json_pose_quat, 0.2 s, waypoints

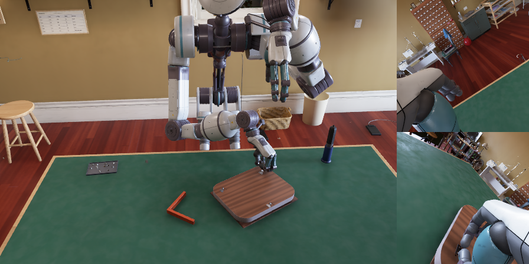R 589 160 813, 13 -5 -99, 83 55 8, 0, tips 24 45 133, 28 69 136, 9 56 79. L 810 109 1339, 0 0 -100, -100 0 0, 119, tips 21 14 152, 30 -130 154, 6 -130 154. Base. Camera 1793 -144 1795, -85 0 -53, 2 100 -3
{"right": {"position": [0.589, 0.160, 0.813], "rotation": [0.071, 0.474, 0.878, 0.009], "gripper": 0.000, "thumb": [0.024, 0.045, 0.133], "index": [0.028, 0.069, 0.136], "middle": [0.009, 0.056, 0.079]}, "left": {"position": [0.810, 0.109, 1.339], "rotation": [0.001, 0.707, -0.707, 0.000], "gripper": 0.119, "thumb": [0.021, 0.014, 0.152], "index": [0.030, -0.130, 0.154], "middle": [0.006, -0.130, 0.154]}, "base": [0.000, 0.000, 0.000]}

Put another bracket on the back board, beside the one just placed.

{"right": {"position": [0.588, 0.159, 0.807], "thumb": [0.025, 0.048, 0.132], "index": [0.028, 0.065, 0.134], "middle": [0.009, 0.055, 0.079]}}
